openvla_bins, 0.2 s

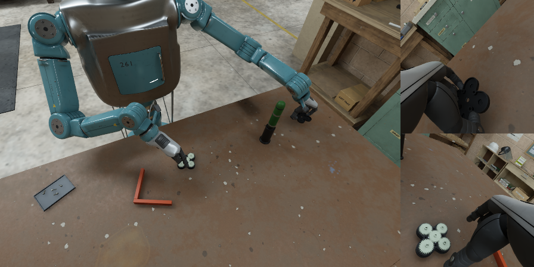R -85 89 770, 16 54 83, 77 46 -45, 57, tips 15 -4 125, 15 94 127, 7 43 71. L 459 -71 962, -7 63 77, -94 22 -26, 31, tips 16 -16 109, 15 -78 110, 7 -45 64. Base. Camera 744, 3 -61 -79

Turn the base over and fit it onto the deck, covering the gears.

122 127 118 138 148 111 148 128 130 128 128 127 128 128 128 126 106 123 120 113 114 144 42 128 128 128 128 128 128 128 128 128 128 128 128
